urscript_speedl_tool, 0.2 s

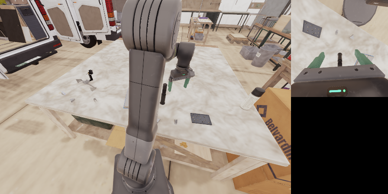R 199 424 542, 1 100 -1, -95 0 -32, 100. Base. Camera 735, 0 68 73, 100 0 0

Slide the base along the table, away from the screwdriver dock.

speedl(in_tool([-0.186, 0.083, 0.046, 0.02, 0.00, -0.63]), a=5)
rq_move(23)
set_base([0.000, 0.000, 0.00])
